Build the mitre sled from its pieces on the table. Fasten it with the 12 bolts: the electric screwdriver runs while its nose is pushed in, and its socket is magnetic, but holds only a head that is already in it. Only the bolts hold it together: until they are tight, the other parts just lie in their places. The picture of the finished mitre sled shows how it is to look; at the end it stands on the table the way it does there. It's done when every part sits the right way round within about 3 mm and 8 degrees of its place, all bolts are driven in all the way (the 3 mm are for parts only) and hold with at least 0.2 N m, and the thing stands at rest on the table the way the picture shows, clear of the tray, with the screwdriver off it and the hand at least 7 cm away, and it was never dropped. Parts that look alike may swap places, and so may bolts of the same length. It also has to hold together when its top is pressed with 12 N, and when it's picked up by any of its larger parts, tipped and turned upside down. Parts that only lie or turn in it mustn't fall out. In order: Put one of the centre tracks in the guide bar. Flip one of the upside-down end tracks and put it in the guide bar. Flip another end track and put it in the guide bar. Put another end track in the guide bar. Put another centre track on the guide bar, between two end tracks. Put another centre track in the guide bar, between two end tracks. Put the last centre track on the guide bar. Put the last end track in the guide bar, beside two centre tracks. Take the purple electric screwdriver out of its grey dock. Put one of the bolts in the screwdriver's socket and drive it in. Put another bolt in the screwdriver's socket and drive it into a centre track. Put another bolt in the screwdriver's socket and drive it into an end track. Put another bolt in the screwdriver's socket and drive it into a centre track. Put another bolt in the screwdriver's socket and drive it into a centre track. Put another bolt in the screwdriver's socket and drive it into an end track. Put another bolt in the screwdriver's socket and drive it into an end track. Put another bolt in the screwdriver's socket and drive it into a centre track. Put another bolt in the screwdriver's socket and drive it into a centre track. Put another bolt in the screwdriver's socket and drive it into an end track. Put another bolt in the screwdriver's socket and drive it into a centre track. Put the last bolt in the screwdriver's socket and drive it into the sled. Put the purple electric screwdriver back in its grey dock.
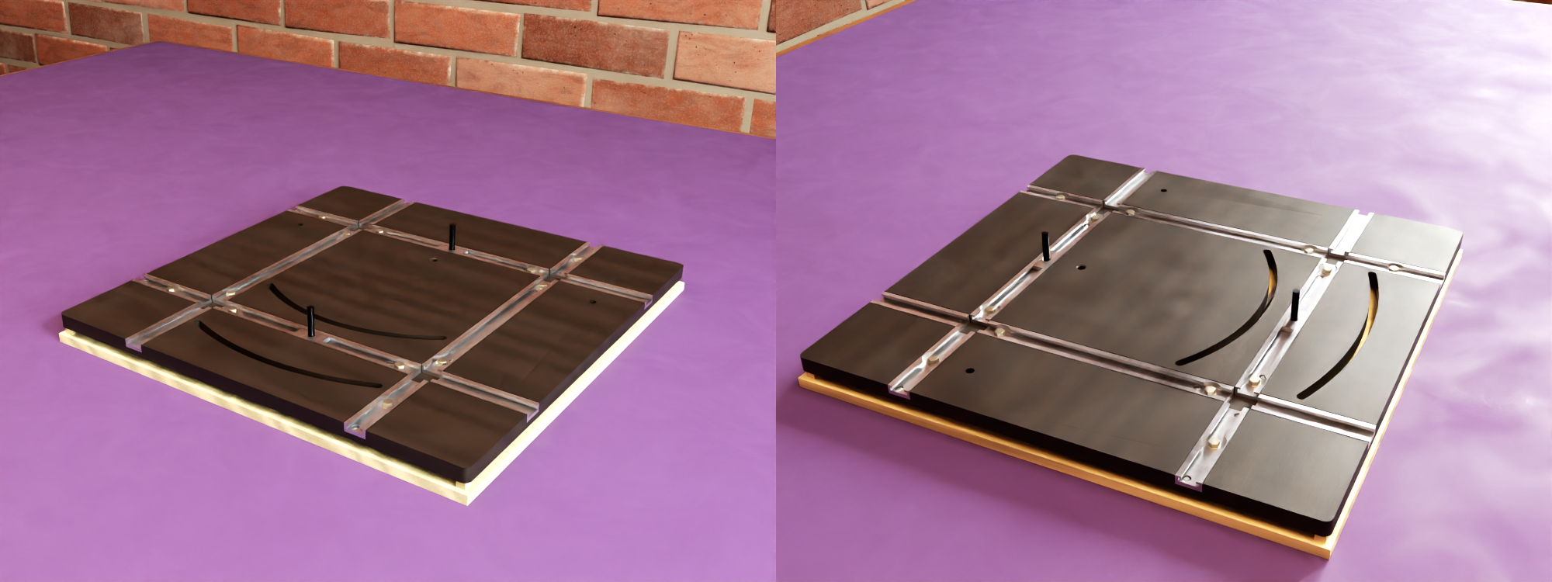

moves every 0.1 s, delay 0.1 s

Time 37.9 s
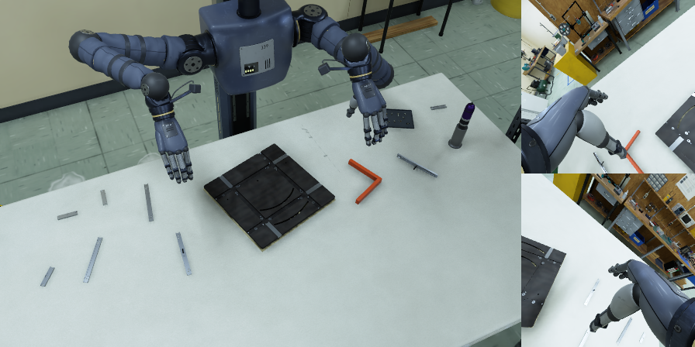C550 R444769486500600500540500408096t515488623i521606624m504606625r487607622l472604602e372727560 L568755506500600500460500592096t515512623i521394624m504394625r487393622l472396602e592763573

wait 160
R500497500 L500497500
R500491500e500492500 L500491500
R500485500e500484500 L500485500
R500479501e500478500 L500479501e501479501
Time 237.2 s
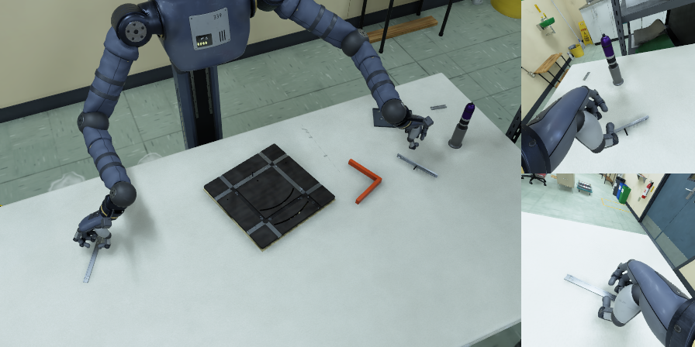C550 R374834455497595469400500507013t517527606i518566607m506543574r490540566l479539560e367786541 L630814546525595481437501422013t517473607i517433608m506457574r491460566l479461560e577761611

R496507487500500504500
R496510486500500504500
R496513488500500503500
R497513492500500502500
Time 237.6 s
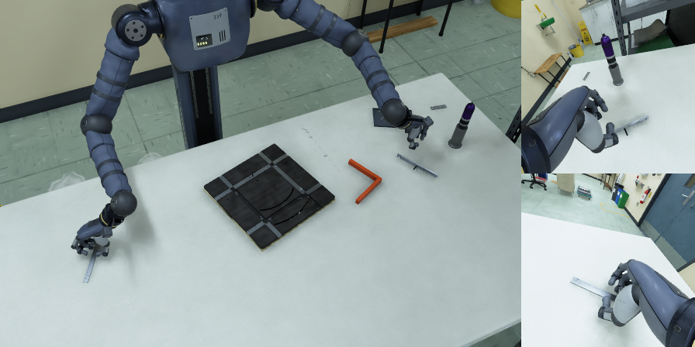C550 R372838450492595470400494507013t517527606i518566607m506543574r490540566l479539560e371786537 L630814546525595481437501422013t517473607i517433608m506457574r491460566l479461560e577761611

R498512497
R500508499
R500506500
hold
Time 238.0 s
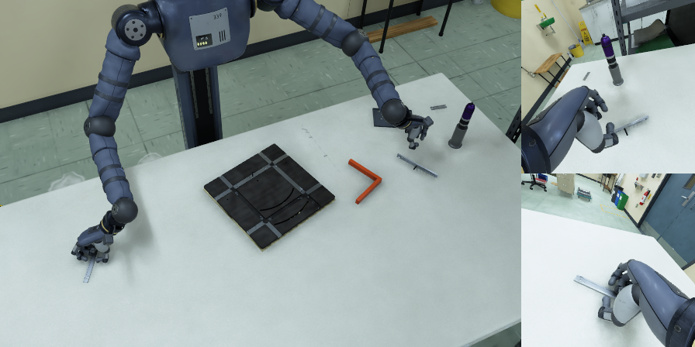C550 R372842448492595470400494507012t517528606i518566607m506543574r490540566l479539560e373786536 L630814546525595481437501422013t517473607i517433608m506457574r491460566l479461560e577761611

R500503501
Rt500503501i500497501
Rt500501500i500498499m500500499
Rt500504499i500496498m500500497r500500498l500500498
Rt501506498i501494497r500500497l501500497
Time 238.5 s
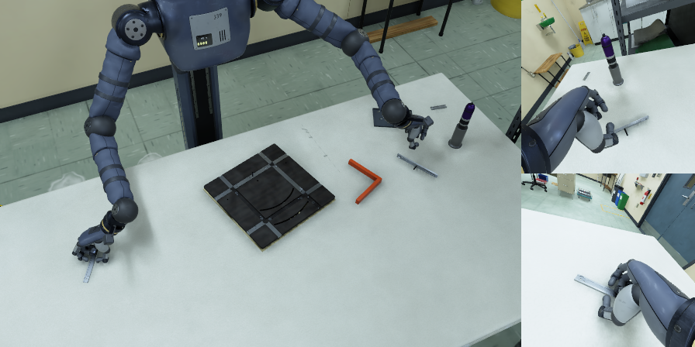C550 R372842449492595469400494507010t518529606i518564607m506543574r490540566l479539560e373786536 L630814546525595481437501422013t517473607i517433608m506457574r491460566l479461560e577761611

Rm500500497
Rt500505499m500500497r500500497l501501497
Rt500502501i500499501m500500497r500500497
Rt500503500i500498500m500500497l500500498
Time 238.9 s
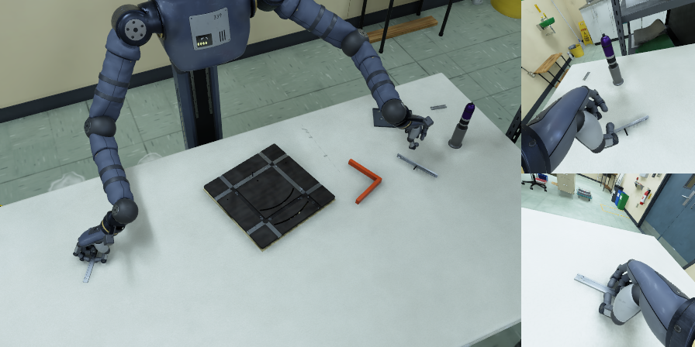C550 R372842449492595470400494507003t518534604i518560606m506543570r490540562l479540556e373786536 L630814546525595481437501422013t517473607i517433608m506457574r491460566l479461560e577761611

Rm500500497r500500497l500500498
Rt500505499i501495499m500500497l500500498
Rm500500497r500501497l500501498
Rm500500497l500501498
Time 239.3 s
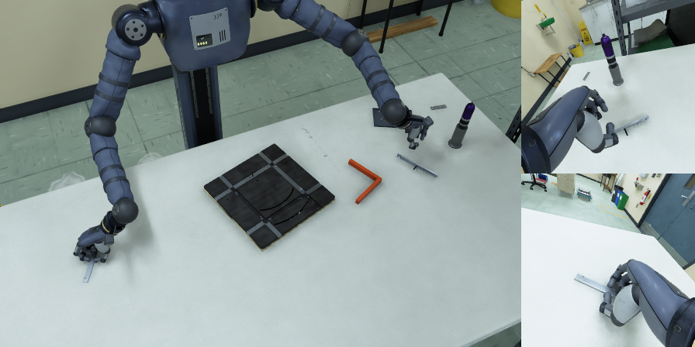C550 R372842449492595470400494507002t518534605i518560607m506544566r490540559l479540553e373786536 L630814546525595481437501422013t517473607i517433608m506457574r491460566l479461560e577761611

Rt500505498m500501498
Rm500501498r499501499l500501499
Rm500501499
Rr499501499l500501499
Rr500501499
hold
Rr500501499
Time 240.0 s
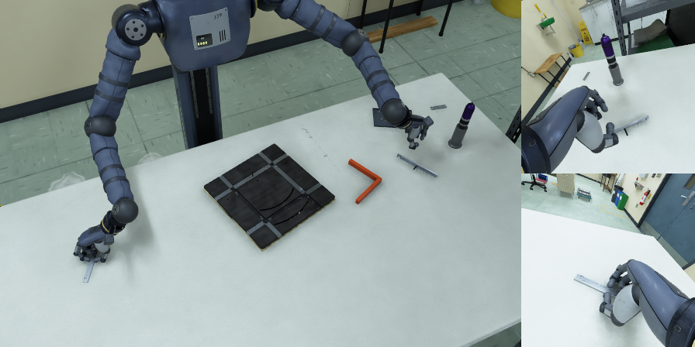C550 R372842449492595469400493507003t518534605i519559607m506545563r490542556l478542551e373786536 L630814546525595481437501422013t517473607i517433608m506457574r491460566l479461560e577761611

hold
R499499500
R500496500r500501500
R504489501501500500500t500506498i501494498
R510481504502498499500
R522476509504495497500
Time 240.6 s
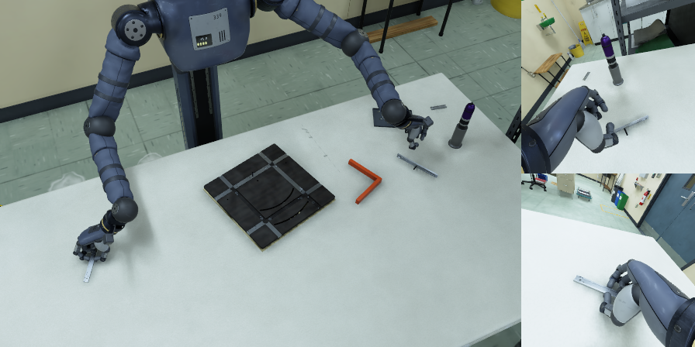C550 R373839449492595471400494507003t518534606i519559608m506545563r490543556l478542551e372786536 L630814546525595481437501422013t517473607i517433608m506457574r491460566l479461560e577761611

R532475513507493496500t500507497e498498499
R539476514508492495500
R541477514508492495500 L500500500
R543476516509491494500
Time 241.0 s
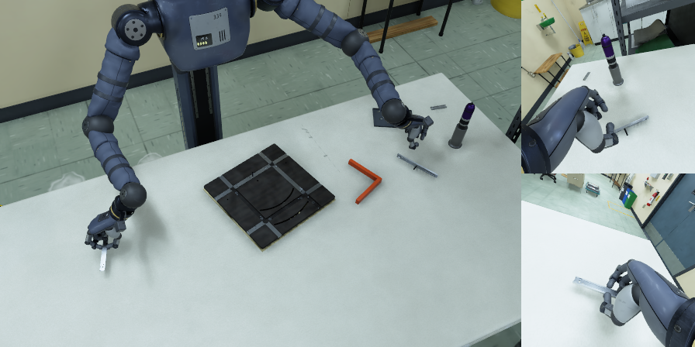C550 R387828455500598479400500496002t517535606i519559608m506545563r490543556l478542551e373786536 L630814546525595481437501422013t517473607i517433608m506457574r491460566l479461560e577761611

R544476516509491494500
R536481512507492495500e509498491
R528488507505493495500t501506497e487479480
R520494506504495496500e478471476
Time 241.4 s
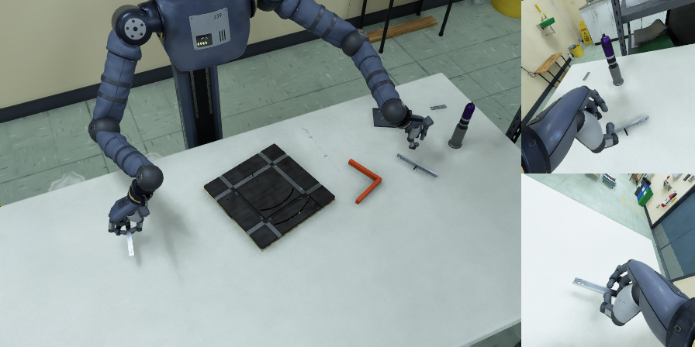C550 R405820462510599491402508484002t517535606i519559608m506545563r490543556l478542551e375783531 L631814546525595481437501422013t517473607i517433608m506457574r491460566l479461560e577761611

R516496507505496497500e487478482
R524497509506495496500e498486485
R537497511508492493500e507489485
R546499513509489492500e515494486
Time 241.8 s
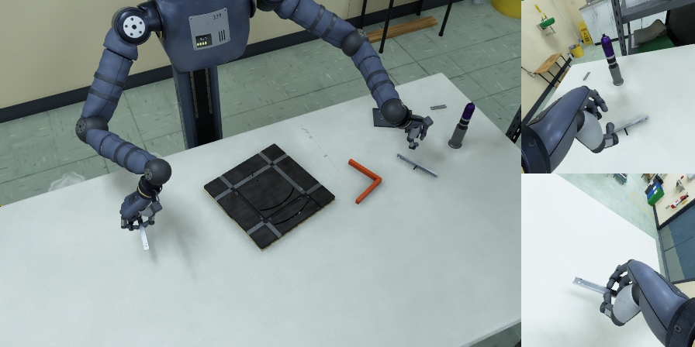C550 R415818465516599499404515477002t518535606i519559608m506545563r490543556l478542551e373776523 L630814546525595481437501422013t517473607i517433608m506457574r491460566l479461560e577761611

R549500513509488491500e520496487
R550500512510488491500e519492484
R550500511510488490500t501507497e518486480
R550500509509487489500e517483480
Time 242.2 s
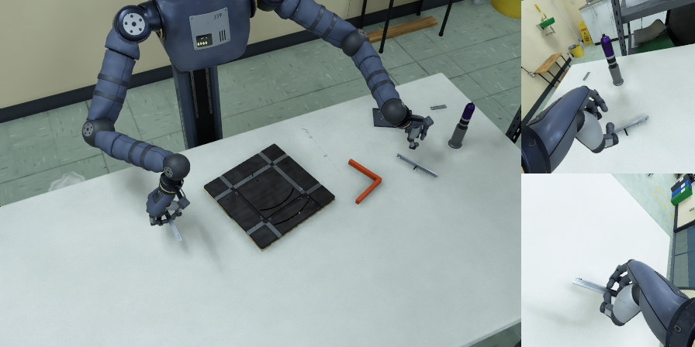C550 R437818472527595517412531464002t518535606i519559608m506545563r490543556l478542551e381772516 L630814546525595481437501422013t517473607i517433608m506457574r491460566l479461560e577761611

R550500508508487489500e520487484
R549499507506487489500
R547500507503487489500i501494496
R544501507498489490500
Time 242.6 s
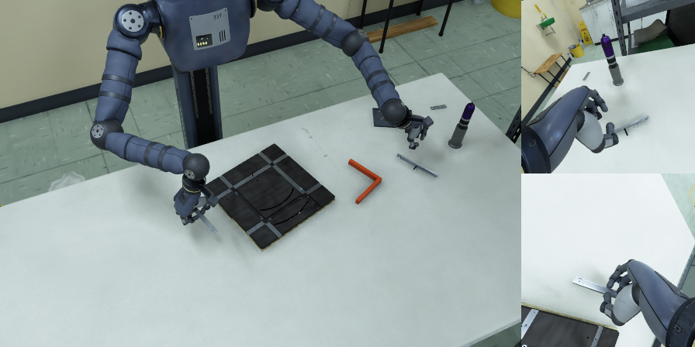C550 R459818476536587533427548452002t518535607i519559608m506545563r490543556l478542551e392770512 L630814546525595481437501422013t517473607i517433608m506457574r491460566l479461560e577761611

R540501508492492493500
R533500510487495497500e514503501
R524499513485499501500
R519499516483502504500t501506496
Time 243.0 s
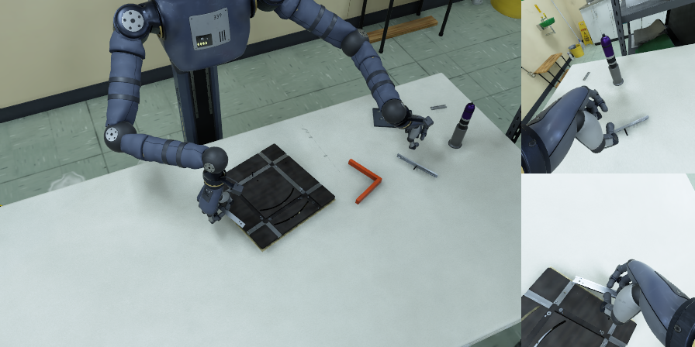C550 R475818480539588526436546438002t518535607i519559608m506545563r490543556l478542551e398772512 L630814546525595481437501422013t517473607i517433608m506457574r491460566l479461560e577761611

R517500519483504505500
R518501521483504506500
R517504522484505508500t501507497
R518511523485505508500
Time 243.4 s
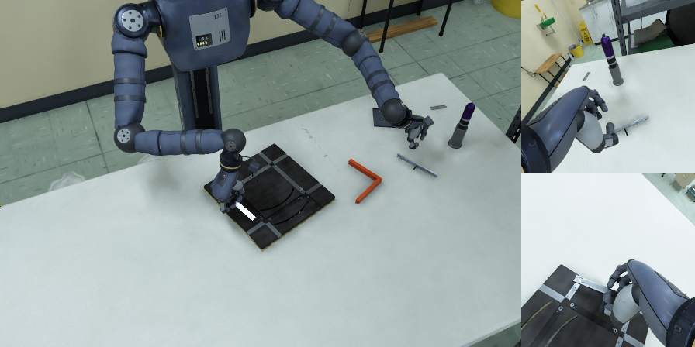C550 R482818487532595500430524433002t518535606i519559607m506545563r490543556l478542551e408775515 L630814546525595481437501422013t517473607i517433608m506457574r491460566l479461560e577761611

R519522524485505508500
R516528521487505507500e531511516
R511529515491503504500i500495497
R506524509495502502500
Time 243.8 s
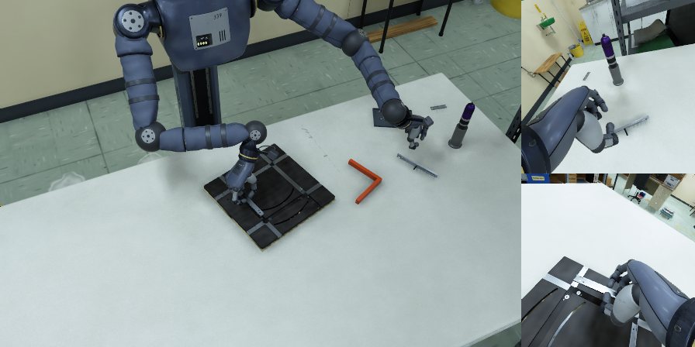C550 R489828496521595479424503436002t518535607i519559607m506545563r490543556l478542551e420780522 L630814546525595481437501422013t517473607i517433608m506457574r491460566l479461560e577761611

R502516504e505508510
R500508501
hold
hold
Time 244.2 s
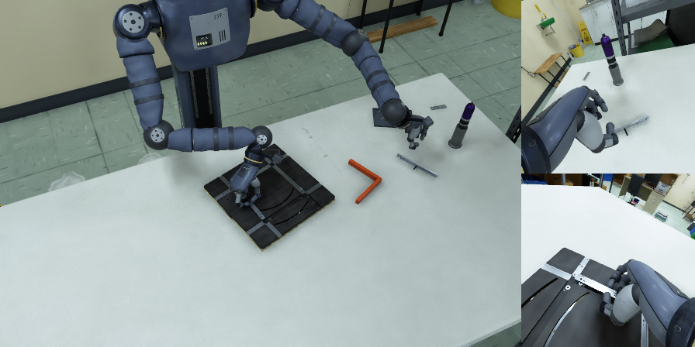C550 R490834497520595476423500436002t518535607i518559607m506545563r490543556l478542551e421782525 L630814546525595481437501422013t517473607i517433608m506457574r491460566l479461560e577761611

R500500500
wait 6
Ri501495498
hold
hold
hold
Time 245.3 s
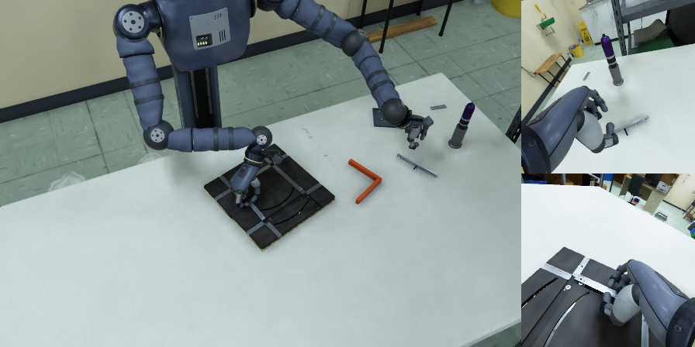C550 R490834497520595476423500436002t518535606i518559608m506545563r490543556l478542551e421782525 L630814546525595481437501422013t517473607i517433608m506457574r491460566l479461560e577761611

Rt501506496i501494497
hold
hold
hold
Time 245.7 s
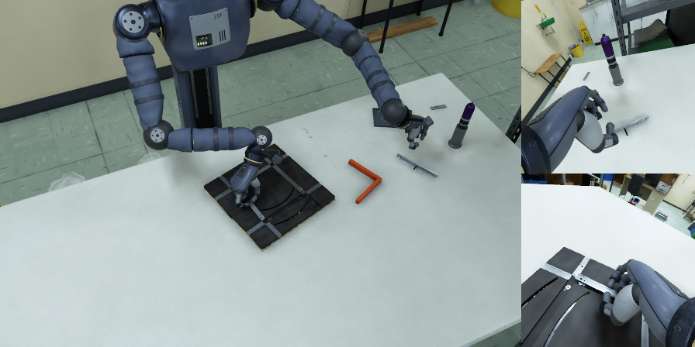C550 R490834497520595476423500436002t519535606i518559608m506545563r490543556l478542551e421782525 L630814546525595481437501422013t517473607i517433608m506457574r491460566l479461560e577761611

R500501501500499499500
R500503501501498497500
R501505502501498495500
R501505502501498495500t500506497
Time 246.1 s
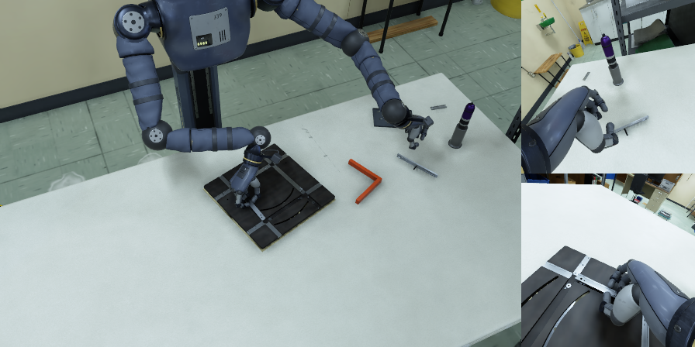C550 R491835497524594477424504435002t519535606i518559608m506545563r490543556l478542551e419783525 L630814546525595481437501422013t517473607i517433608m506457574r491460566l479461560e577761611

R500505502500498496500
R499504500t500507497
hold
R498502499t499506497
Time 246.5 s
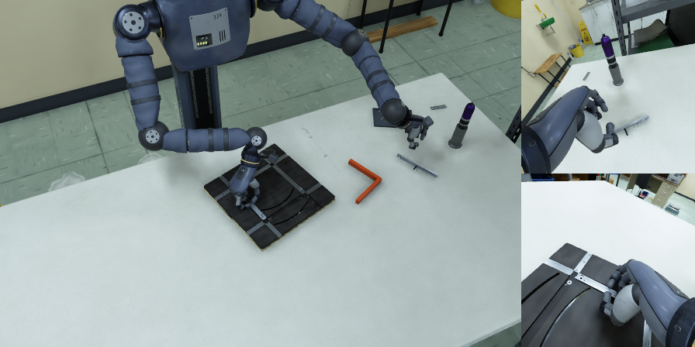C550 R491837498528593478426507433001t519536606i518559607m506545563r490543556l479542551e417784525 L630814546525595481437501422013t517473607i517433608m506457574r491460566l479461560e577761611

R497502498
R497502498
R498501498499500501500t500505498
R498501498
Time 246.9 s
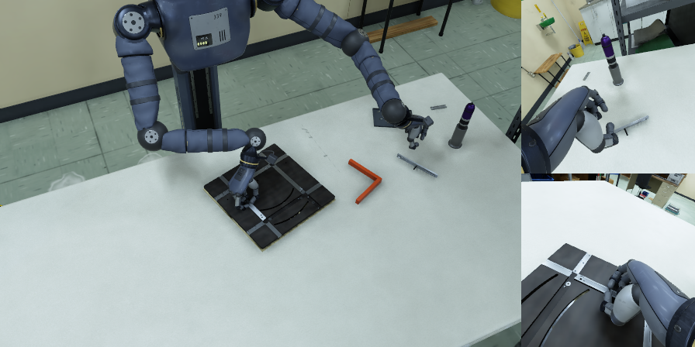C550 R490837497527593477426506433000t518536605i519558607m506545563r490543556l478542551e417784525 L630814546525595481437501422013t517473607i517433608m506457574r491460566l479461560e577761611

R498501499499500502500
R499501499498500502500t500504498i500497499
R501500500497500503500t500503499i500498500
R500500500500500500500
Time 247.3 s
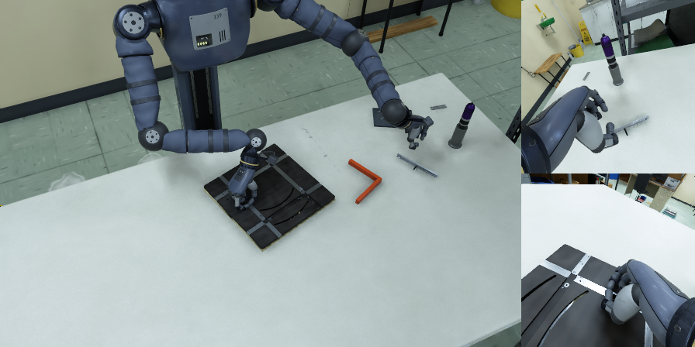C550 R489837497524594475425501433000t518541604i519553605m506545563r490543556l479542551e418784525 L630814546525595481437501422013t517473607i517433608m506457574r491460566l479461560e577761611

Ri500498500
Rt500503500i500497500
Rt500503499
Rt500504499
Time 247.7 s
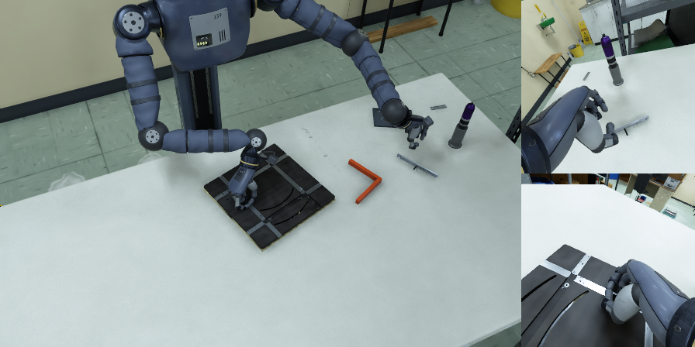C550 R489837497526594476426503433000t518541605i519552606m507545563r490543556l478542551e417784525 L630814546525595481437501422013t517473607i517433608m507457574r491460566l479461560e577761611

Ri500497499
Rt500503499i500498499m500500501r500499501l500500501
Rt500497500i499504500m500499505r500498504l500498504
Rt500490502i498511502m500501507r500499505l501497506
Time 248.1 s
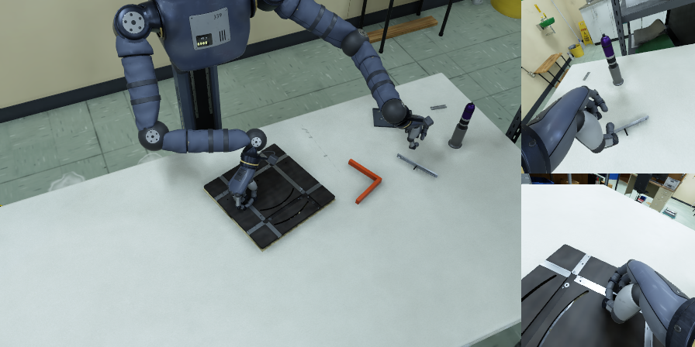C550 R489837497525594476426503433000t517542605i519552606m507544564r490542557l478541552e417784525 L630814546525595481437501422013t517473607i517433608m507457574r491460566l479461560e577761611

Rt500488503i498512502m499499509r500498507l500499505
Rt500490503i499510502m499499507r500498507l500499505
Rt500493502i499506501r500499505
Rt499495500i499504501m500500502
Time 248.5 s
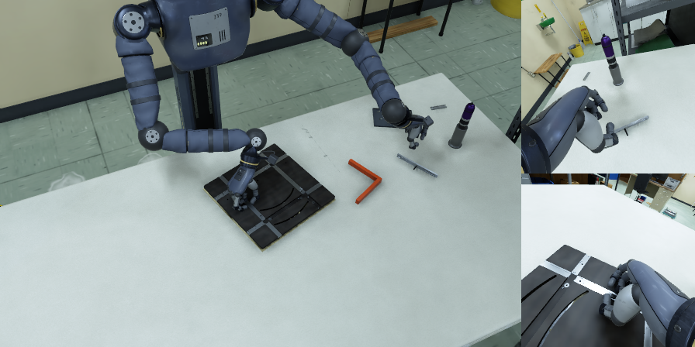C550 R489837497525594476425503433008t518531607i518564607m506543574r490540566l478539559e417784525 L630814546525595481437501422013t517473607i517433608m507457574r491460566l479461560e577761611

hold
Rt500499500i500501501
Rt500502499i500499500
R500502501500500500500t501505499i501496499m500500498r500500498l501500499
R501503501499500501500t501507498i501494498m500500497r500500497l501501497
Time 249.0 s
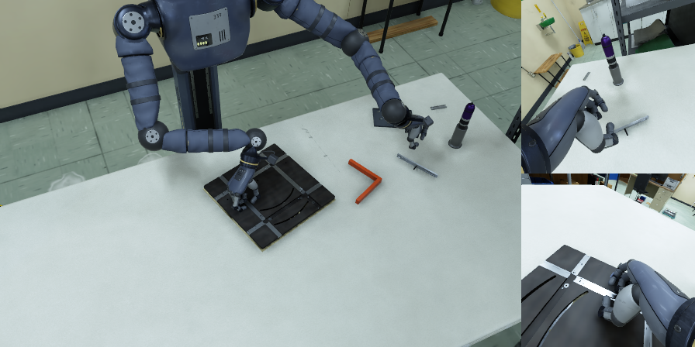C550 R489837497525594476425503434009t518530606i518564607m506543574r490540566l478539559e417784525 L630814546525595481437501422013t517473607i517433608m507457574r491460566l479461560e577761611

R502503501m500500497
R502502500499500501500m500500497r500500497
R501502500499500501500t500501500m500500497r500500497l500500498
Rt499498501i499501501m500500497l500500498
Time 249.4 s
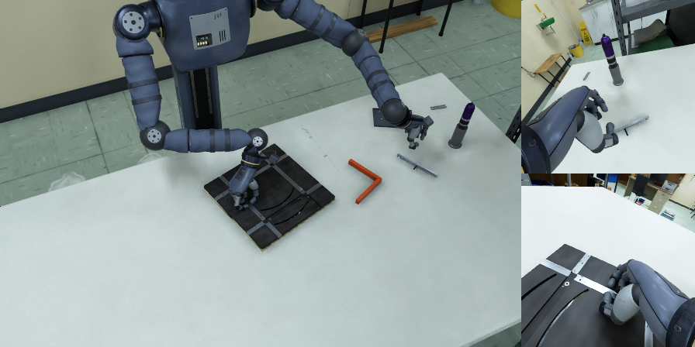C550 R490838497524594474425500433001t519535604i519559605m506543570r490540562l479540556e419784526 L630814546525595481437501422013t517473607i517433608m507457574r491460566l479461560e577761611

R500501500i499502502m500500497r500500497l500500498
Rt499497502i499503502m500501498r500501498l500501499
Rt499497501m500501500r500501500
Rm500500502r500501502l500500501
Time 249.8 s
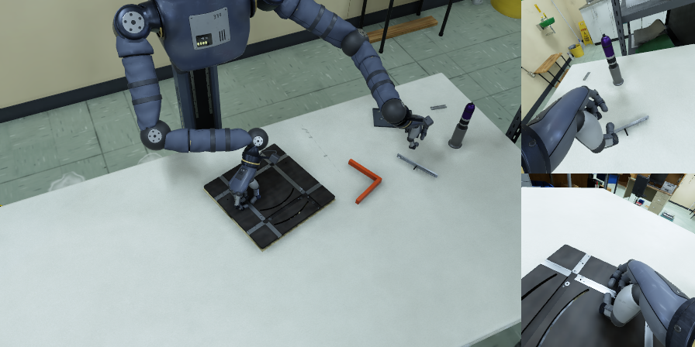C550 R490837497524594474425500433005t518533605i518562607m506544567r490541559l478541554e419784526 L630814546525595481437501422013t517473607i517433608m507457574r491460566l479461560e577761611

Rt500498501i500502501m500500503r500500503l501499502
Rm500499503l501499503
R500500500m500500503r500499502
R500496500
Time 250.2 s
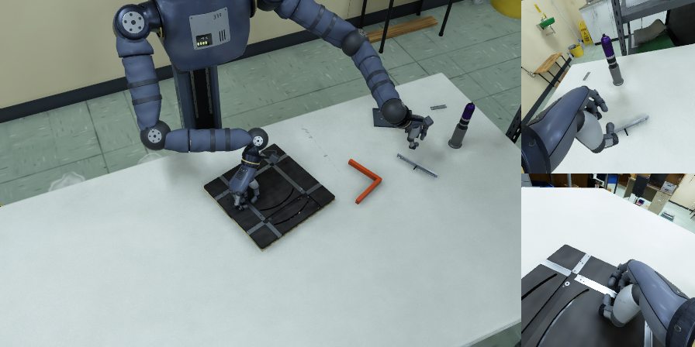C550 R490837497524594474425500433007t518531606i518563607m506543571r490541563l479539557e419784526 L630814546525595481437501422013t517473607i517433608m507457574r491460566l479461560e577761611

R501488501r500500502l500500501
R503481502502500500500t500499501i500501501m500500501
R507480505507499500500t500493509i498507509m500500501l500500501
R511484508511499499500t500481516i497520516m500500502r500500502l500500501
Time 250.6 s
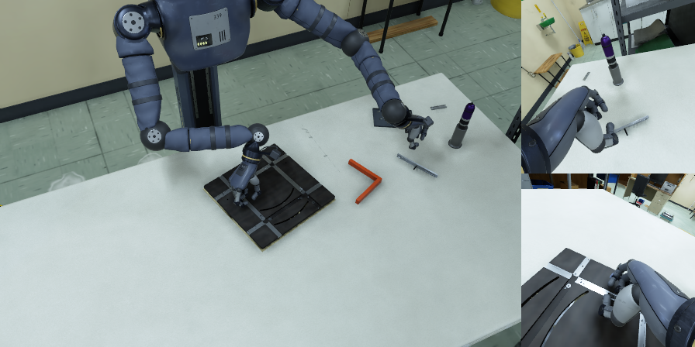C550 R491831499524595478426503433011t518529608i518565610m506544572r490541564l479539558e419783524 L630814546525595481437501422013t517473607i517433608m506457574r491460566l479461560e577761611

R514489511515499499500t500475516i498524515m500500502l500500502e511495497
R515493511516499499500t500478510i499517508
R512494509512499499500t499488503i500510502
R508496507508499499500t497495500
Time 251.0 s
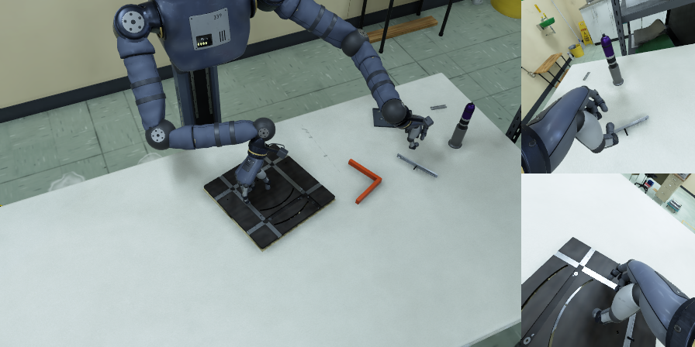C550 R497827504525597499427518434049t518503625i515589625m506544574r490541566l479539560e424781524 L630814546525595481437501422013t517473607i517433608m506457574r491460566l479461560e577761611

R504500503
R501503500t498499500
R500507500
R500509500
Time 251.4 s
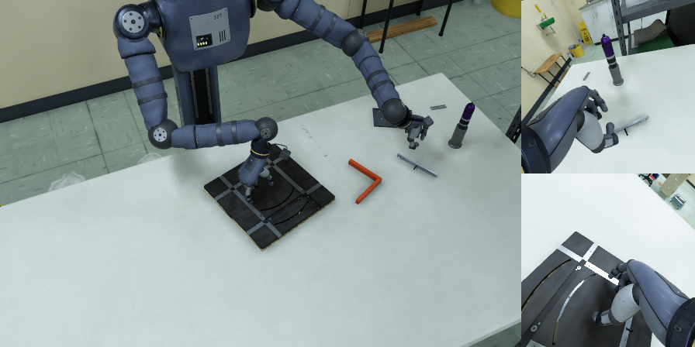C550 R498828505526597502427520435052t515501624i515592625m506544574r490541566l479539560e425781525 L630814546525595481437501422013t517473607i517433608m506457574r491460566l479461560e577761611

R500508500
R500506500
R500504500
R500503500
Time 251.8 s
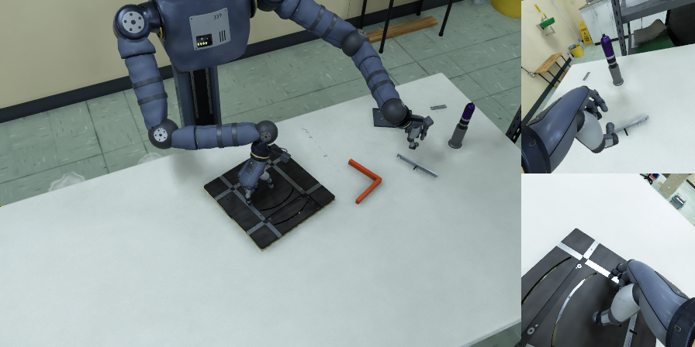C550 R498831505525597502427520435052t515501624i515592625m506544574r490541566l479539560e425782526 L630814546525595481437501422013t517473607i517433608m506457574r491460566l479461560e577761611

R500502500501500500500
R500502500
hold
hold
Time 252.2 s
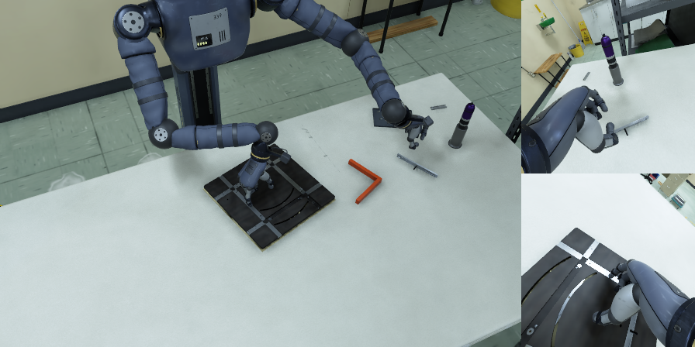C550 R498831505525597502427520435052t515501624i515593625m506544574r491541566l479539560e425782526 L630814546525595481437501422013t517473607i517433608m507457574r491460566l479461560e577761611

hold
hold
hold
hold
